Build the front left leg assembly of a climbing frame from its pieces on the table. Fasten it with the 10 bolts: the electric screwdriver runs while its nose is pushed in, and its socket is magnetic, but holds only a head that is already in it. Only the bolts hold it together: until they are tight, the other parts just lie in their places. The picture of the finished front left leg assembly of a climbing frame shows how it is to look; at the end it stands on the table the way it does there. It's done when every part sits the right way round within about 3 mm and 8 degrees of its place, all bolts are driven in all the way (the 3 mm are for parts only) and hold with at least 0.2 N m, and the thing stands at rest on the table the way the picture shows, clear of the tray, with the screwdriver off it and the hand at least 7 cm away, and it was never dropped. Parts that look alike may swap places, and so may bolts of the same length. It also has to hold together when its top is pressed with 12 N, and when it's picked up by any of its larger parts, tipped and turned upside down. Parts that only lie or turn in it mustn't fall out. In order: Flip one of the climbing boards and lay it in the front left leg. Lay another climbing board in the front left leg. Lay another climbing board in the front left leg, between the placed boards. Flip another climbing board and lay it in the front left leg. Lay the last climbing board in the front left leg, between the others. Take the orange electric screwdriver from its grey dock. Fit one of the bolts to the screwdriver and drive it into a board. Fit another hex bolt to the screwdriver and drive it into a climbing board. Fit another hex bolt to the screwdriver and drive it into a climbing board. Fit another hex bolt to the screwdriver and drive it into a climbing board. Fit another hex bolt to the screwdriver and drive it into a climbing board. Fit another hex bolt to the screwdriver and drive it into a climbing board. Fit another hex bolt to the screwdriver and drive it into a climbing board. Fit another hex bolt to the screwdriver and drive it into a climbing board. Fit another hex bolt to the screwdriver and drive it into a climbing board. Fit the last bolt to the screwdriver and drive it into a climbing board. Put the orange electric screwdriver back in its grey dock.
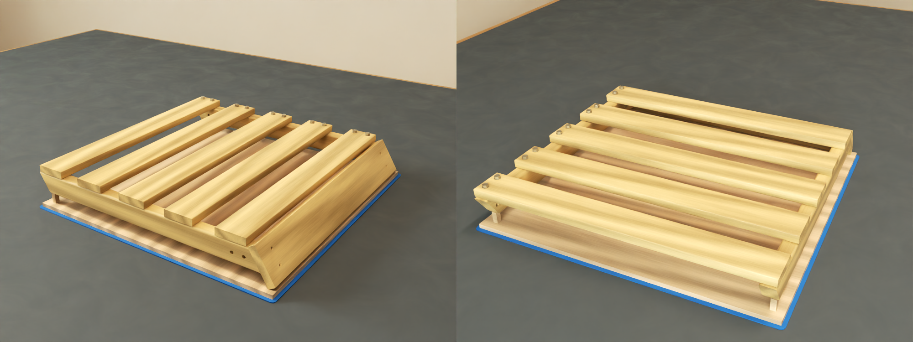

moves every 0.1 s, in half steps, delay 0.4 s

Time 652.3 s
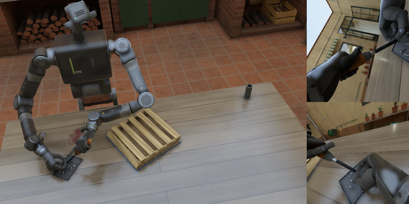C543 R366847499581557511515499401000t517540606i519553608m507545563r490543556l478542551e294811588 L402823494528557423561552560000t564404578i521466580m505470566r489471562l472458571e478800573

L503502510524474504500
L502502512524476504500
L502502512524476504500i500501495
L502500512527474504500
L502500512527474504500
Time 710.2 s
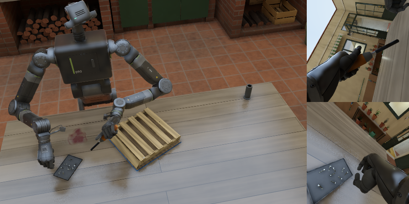C543 R354833489501600497517497401002t517534606i518559608m506543574r490540566l479539559e296804569 L438803499527554420560555558000t565404578i521469577m506472564r489472560l472459571e502799600

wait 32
R504498505500502500500
R515498509498510501500
R527504514496520501500
R539518517496530501500
R545536521494534499500
R541554519496534501500
R530558515496530501500
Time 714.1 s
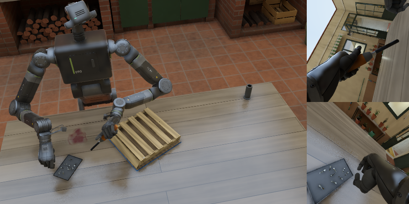C543 R355833490500600497514497401002t517534606i518559608m506543574r490540566l479539559e297805569 L438803499527554420560555558000t565404578i521469577m506472564r489472560l472459571e502799600

R520546509497522500500
R513530507499514498500
R505514503
hold
hold
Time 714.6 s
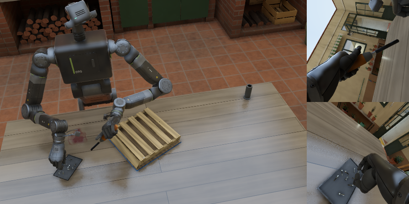C543 R364843495499600493486493401002t517534606i518559608m506543574r490540566l479539559e311814573 L439803499527554420560555558000t565404578i521469577m506472564r489472560l472459571e502799600

hold
hold
hold
hold
hold
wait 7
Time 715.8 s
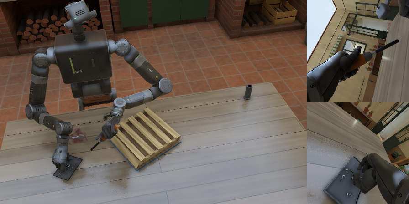C543 R366847496499600492480492402002t517534606i518559608m506543574r490540566l479539559e314816575 L438803499527554420560555558000t565404578i521469577m506472564r489472560l472459571e502799600

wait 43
R501500502
R506502501500504500500
R509508498500510500500
R512514496500512500500
R512516496498510501500
R509514498498506501500
R503510500500504500500
hold
hold
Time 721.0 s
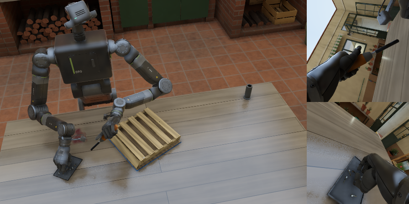C543 R368849495498600493474493404002t517534606i518559608m506543574r490540566l479539559e318817575 L438803499527554420560555558000t565404578i521469577m506472564r489472560l472459571e502799600

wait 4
R500500500
R500502500
R500502500
R498502501
Rt500501500i500499500
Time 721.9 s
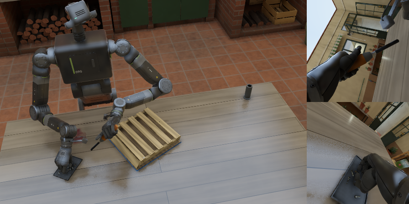C543 R368851495498600493472492404002t517534606i518559608m506543574r490540566l479539559e320818575 L438803499527554420560555558000t565404578i521469577m506472564r489472560l472459571e502799600

R498502501i500498499
Rt501504499i501496498m500500498r500500498l500500499
Rt501506497i501494497m500500497r500500497l501500497
Rt501505498m500500497r500500497
R500500500t499498502i499503502m500500499r500500499l501500500
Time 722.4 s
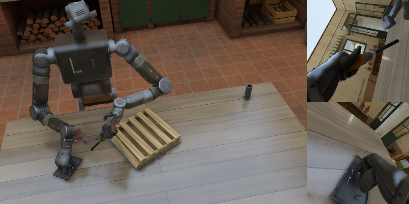C543 R368852495498600492472492404002t517535606i518559608m506543574r490540566l479539559e320818575 L438803499527554420560555558000t565404578i521469577m506472564r489472560l472459571e502799600

Rt499496502m500500502r500500502l500500502
Rt499495503
R498500501i499503502m500500502r500500502l500500502
Rt500497502m500500502l500500501
Rt500497502
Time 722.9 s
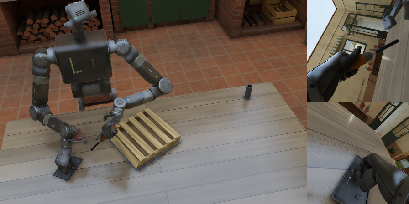C543 R368852495498600492472492404000t518539605i519556606m506543571r490540563l479539557e320818575 L438803499527554420560555558000t565404578i521469577m506472564r489472560l472459571e502799600

hold
Rt500504501i500496501
Ri501495500
R498502501t500504500i501495500
Rt500503500i500495500
Rt500503500i500499500
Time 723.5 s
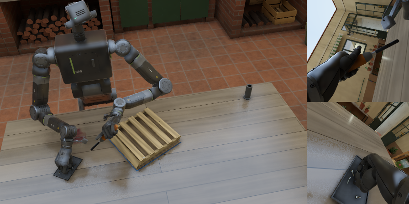C543 R368852495498600492472492404000t517536606i518558608m506543575r490540566l479539560e320818575 L438803499527554420560555558000t565404578i521469577m506472564r489472560l472459571e502799600

Rt500500499i500498499m500501499
R498502501t501503497i501496497m500500497r500500498l500500498
Rt501505496i501494496r500500497
Rt501505497m500500497l501500497
Rm500500497r500500497
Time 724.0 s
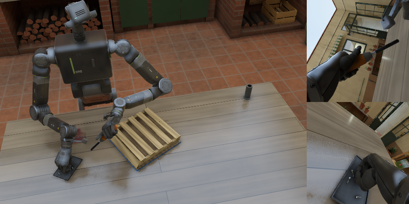C543 R368852495498600492472492404000t517540607i519553608m506543575r490540566l479539560e320818575 L438803499527554420560555558000t565404578i521469577m506472564r489472560l472459571e502799600

Rt500502499i500497498m500500497r500500497l501501498
Rm500500497r500500497l500500498e523514522
Rm500500497r500501498l500500498
Rm500501498l500501499
Rl500501499
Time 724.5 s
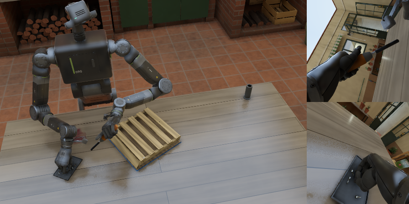C543 R368852495498600492472492404000t518540605i519553607m506543570r490540562l479539556e320818575 L438803499527554420560555558000t565404578i521469577m506472564r489472560l472459571e502799600

hold
hold
hold
hold
Ri501496499
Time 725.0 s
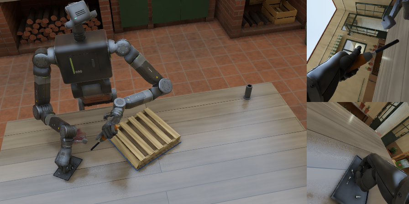C543 R368852495498600493472492404000t517540605i519553607m507544567r490541560l479540554e323820578 L438803499527554420560555558000t565404578i521469577m506472564r489472560l472459571e502799600

hold
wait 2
R498498501i500497498
R498494501
R498488501
R500480500502496496500
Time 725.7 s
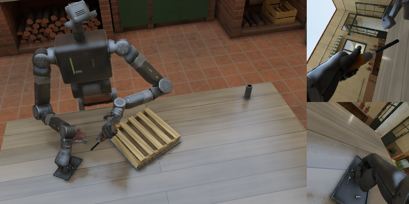C543 R368852495498600492472492404000t517540606i520552608m507544567r490541560l479540554e323820578 L438803499527554420560555558000t565404578i521469577m506472564r489472560l472459571e502799600

R497476503503488485500t501504499i501496498r499501499
R494476505504478473500t501505498i501496497m500500499l500500499
R489480509504468461500i501495497m500500498r500501498l500501498 L498494501
R488480510504464448500t501506497m500500497r500501498 L497490500
R488486510504466438500i501494497r500501498 L494488499
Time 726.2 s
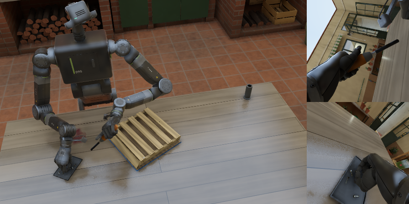C543 R368849495500600493474494404000t517540606i519552608m507544567r490541560l479540554e322819578 L439803499527554420560555558000t565404578i521469577m506472564r489472560l472459571e502799600

R490492510503470433500m500501498 L487488500
R490498510502478432500r500501499l500500499 L471500495
R492500509502484435500e460484530 L454514491
R492502506501488440500e484496525 L433524487
R494502502500492452500t500505497 L413524485
